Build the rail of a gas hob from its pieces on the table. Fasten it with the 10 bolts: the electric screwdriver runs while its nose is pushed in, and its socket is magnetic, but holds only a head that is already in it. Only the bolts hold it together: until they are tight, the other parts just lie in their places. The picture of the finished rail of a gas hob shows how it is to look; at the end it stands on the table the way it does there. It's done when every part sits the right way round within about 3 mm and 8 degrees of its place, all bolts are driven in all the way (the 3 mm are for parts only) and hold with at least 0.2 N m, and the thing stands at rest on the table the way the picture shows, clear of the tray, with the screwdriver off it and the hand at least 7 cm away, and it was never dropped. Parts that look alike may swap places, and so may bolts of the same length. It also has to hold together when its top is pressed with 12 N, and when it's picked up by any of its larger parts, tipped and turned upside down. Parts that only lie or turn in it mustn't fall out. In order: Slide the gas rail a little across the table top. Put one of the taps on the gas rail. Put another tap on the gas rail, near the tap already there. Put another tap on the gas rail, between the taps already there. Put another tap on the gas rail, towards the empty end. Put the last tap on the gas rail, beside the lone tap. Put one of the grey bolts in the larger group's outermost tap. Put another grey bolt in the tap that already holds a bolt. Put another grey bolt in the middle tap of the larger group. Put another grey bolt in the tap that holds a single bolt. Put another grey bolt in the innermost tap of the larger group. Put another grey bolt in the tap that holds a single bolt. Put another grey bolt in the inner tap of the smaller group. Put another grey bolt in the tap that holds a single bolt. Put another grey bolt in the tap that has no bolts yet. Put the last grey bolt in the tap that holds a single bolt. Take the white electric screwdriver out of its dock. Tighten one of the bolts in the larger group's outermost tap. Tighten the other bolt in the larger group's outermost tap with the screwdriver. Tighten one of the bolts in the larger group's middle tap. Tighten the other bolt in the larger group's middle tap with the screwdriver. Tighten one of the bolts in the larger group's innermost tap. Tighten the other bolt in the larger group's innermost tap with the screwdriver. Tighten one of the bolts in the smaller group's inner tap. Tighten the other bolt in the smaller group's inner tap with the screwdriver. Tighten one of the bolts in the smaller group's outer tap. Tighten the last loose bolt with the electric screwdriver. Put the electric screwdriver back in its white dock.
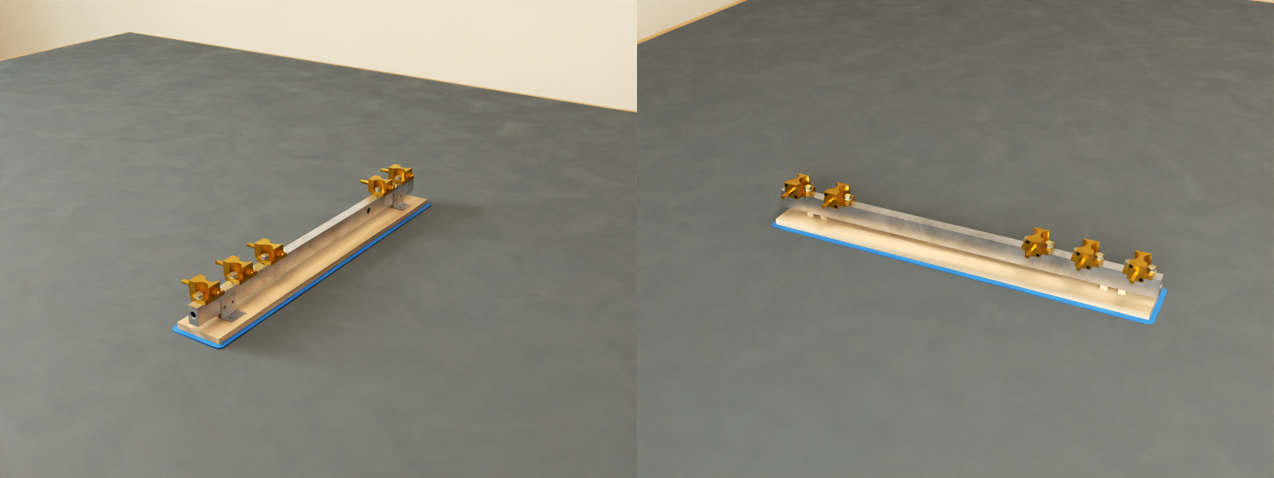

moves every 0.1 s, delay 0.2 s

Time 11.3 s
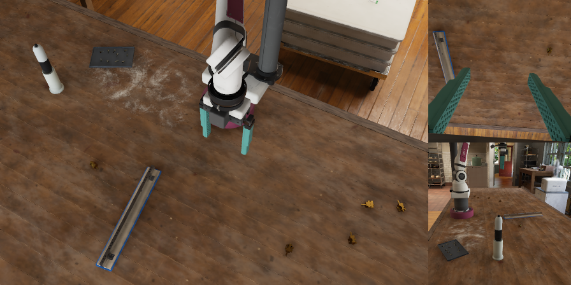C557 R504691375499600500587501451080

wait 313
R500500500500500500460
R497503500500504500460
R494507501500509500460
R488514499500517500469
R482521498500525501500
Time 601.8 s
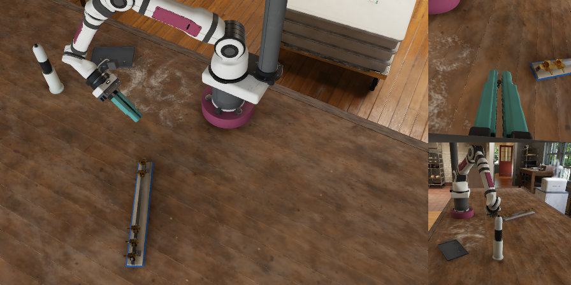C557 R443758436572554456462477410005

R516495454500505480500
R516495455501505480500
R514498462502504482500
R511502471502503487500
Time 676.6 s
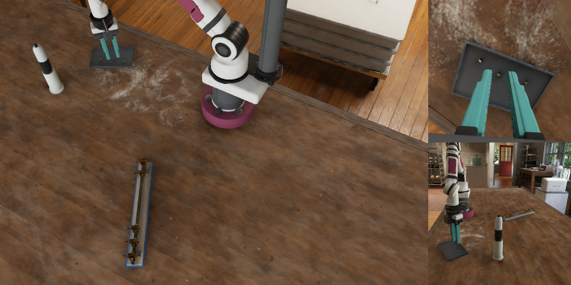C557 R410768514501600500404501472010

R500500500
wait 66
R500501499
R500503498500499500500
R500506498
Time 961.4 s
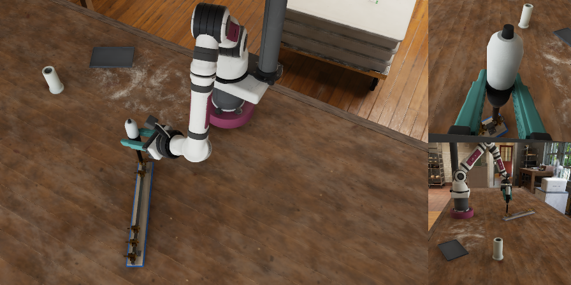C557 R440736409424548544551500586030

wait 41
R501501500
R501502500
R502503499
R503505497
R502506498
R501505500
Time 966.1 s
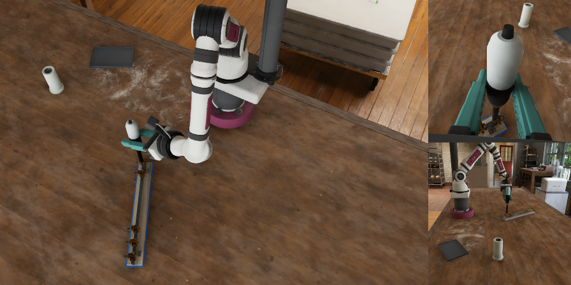C557 R441738408424547545551500586030

R501504501
hold
R500501500
R500501500
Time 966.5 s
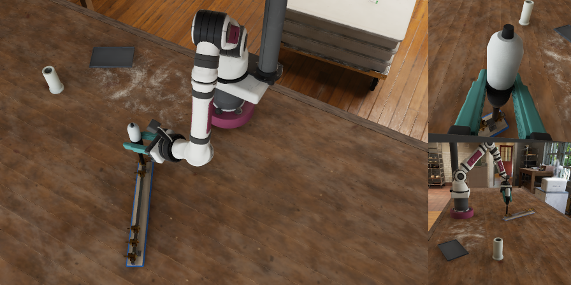C557 R441739409424547545551500586030

R501501500
R501501500
R500501500
hold
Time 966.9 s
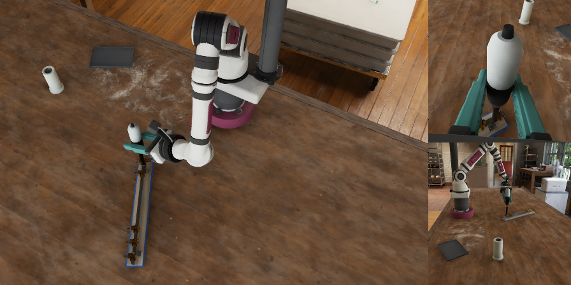C557 R441740409424547544551500586030

hold
R499501500
hold
hold
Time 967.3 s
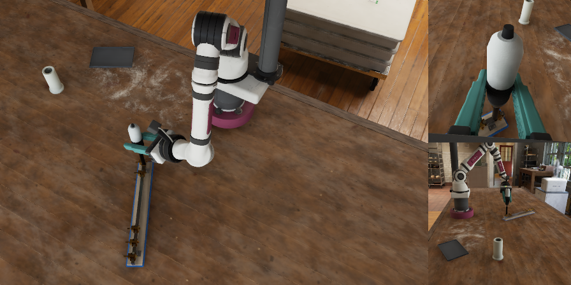C557 R441740409424548545551500586030

hold
hold
hold
hold
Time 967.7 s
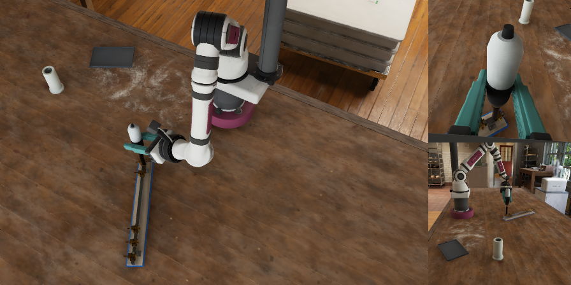C557 R441740409424548545551500586030

hold
hold
hold
R499501501
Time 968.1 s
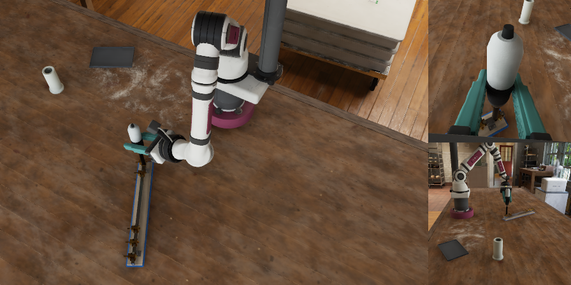C557 R441740409424548545551500586030

hold
R499500500
hold
R499501500
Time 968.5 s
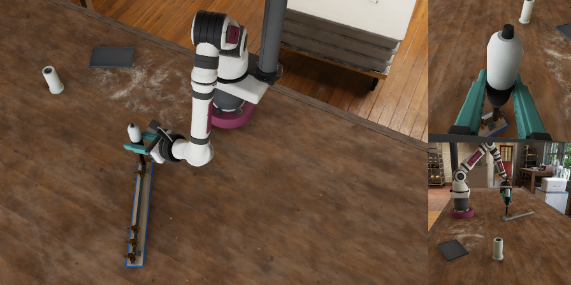C557 R441740409424548544551500586030

R500502500
hold
hold
R499502500
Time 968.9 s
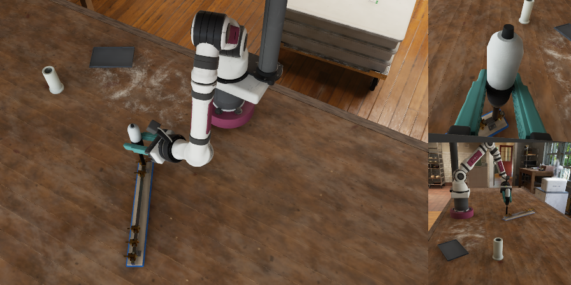C557 R441740409424548545551500586030

R499503500
hold
R500502500
R500503500
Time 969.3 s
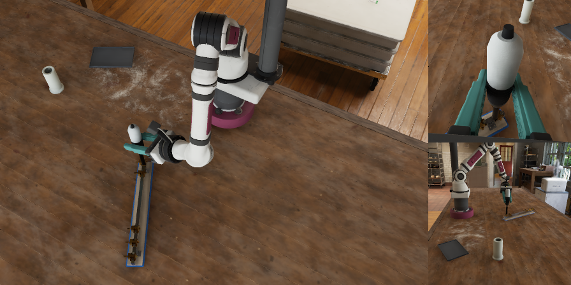C557 R441741409424548545551500586030

hold
hold
R499503500
hold
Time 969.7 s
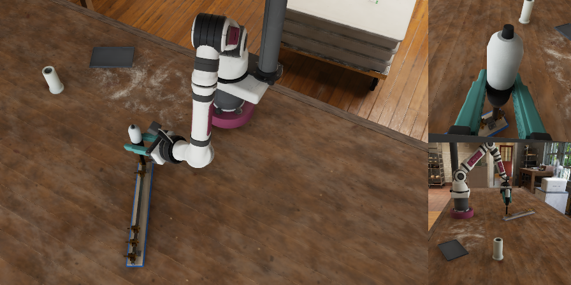C557 R441741409424547545551500586030

R499503500
hold
hold
hold
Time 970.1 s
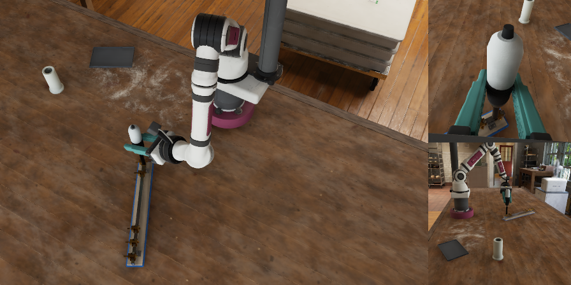C557 R441741409424548545551500586030

hold
hold
hold
hold
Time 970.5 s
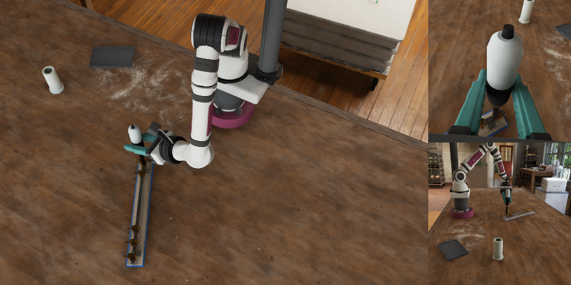C557 R441741409424548545551500586030

hold
hold
hold
R499502500
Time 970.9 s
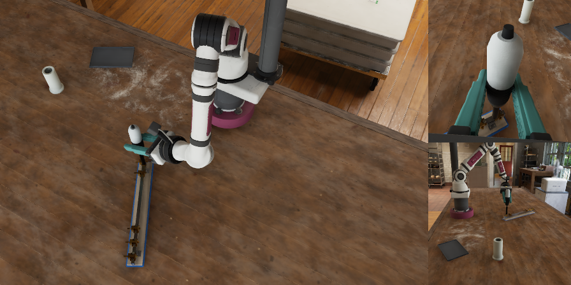C557 R441741409424548545551500586030

hold
R500501500
R500500500
R499499500
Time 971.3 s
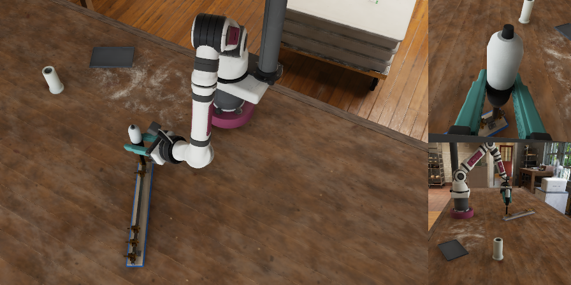C557 R441741409424548545551500586030

R499498500
R500498501
hold
hold
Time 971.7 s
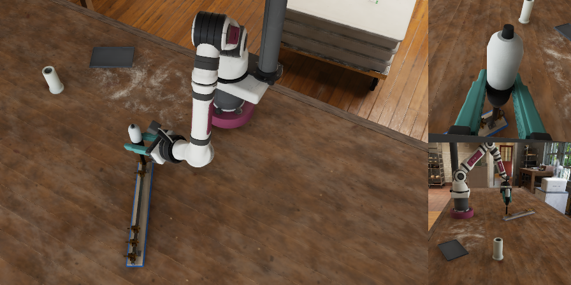C557 R441740409424548545551500586030

hold
R499500500
R498500500
hold
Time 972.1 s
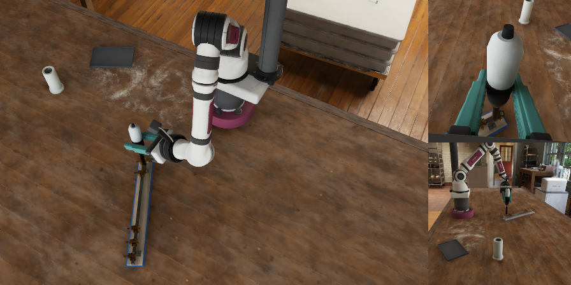C557 R441740409424548544551500586030

R498500500
hold
hold
R500501499
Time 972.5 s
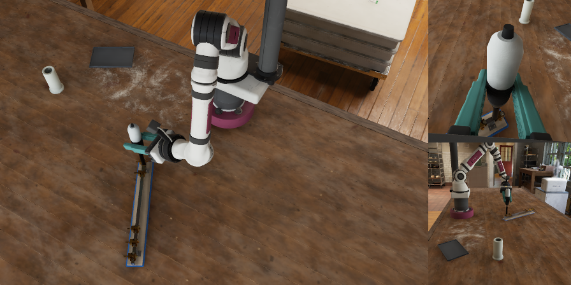C557 R441740409424548545551500586030

hold
R500501500
hold
R500501501
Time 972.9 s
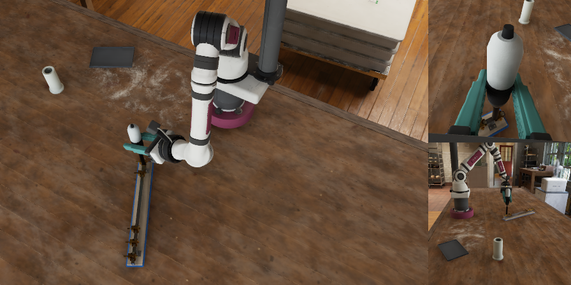C557 R441740408424548545551500586030

hold
R499502500
R499503499
R499503500
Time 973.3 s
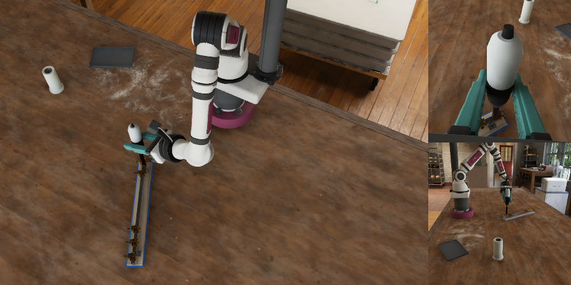C557 R441740409424548544551500586030

R499503500
hold
R499502500
hold
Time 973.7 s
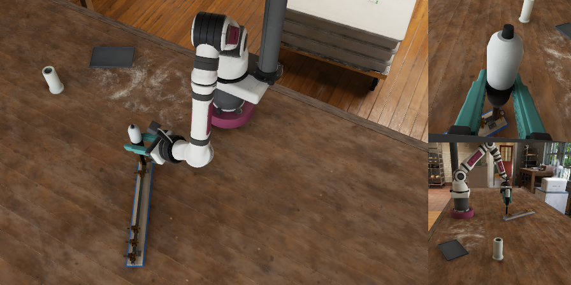C557 R441741408425548545551500586030

R499503500
hold
hold
R499502501
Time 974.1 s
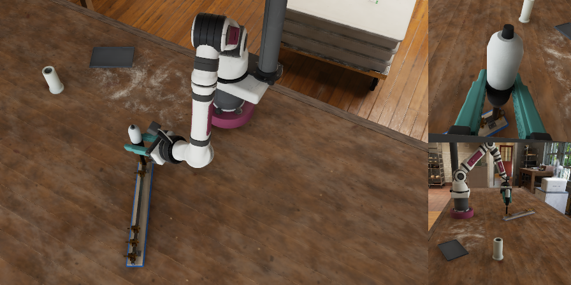C557 R441741408425548545551500586030

hold
hold
hold
hold
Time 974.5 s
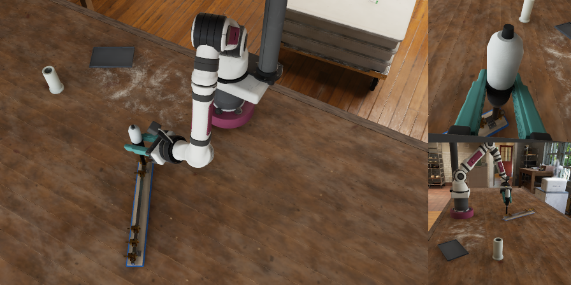C557 R441741409424548544551500586030

hold
hold
hold
hold
